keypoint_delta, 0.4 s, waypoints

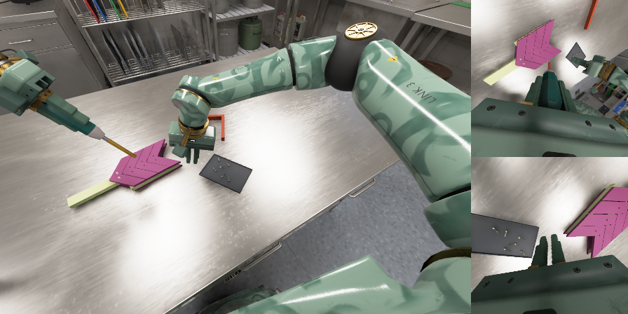R -128 425 326, -21 98 -1, -98 -21 -4, 9. L -360 276 316, 53 85 -2, 85 -53 -2, 30. Base. Head -18 52. Camera 498, 0 79 62, 100 0 0

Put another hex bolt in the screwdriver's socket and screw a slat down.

R512518512548499517547510485 L500499500476516501526485500 B500500500 E501500
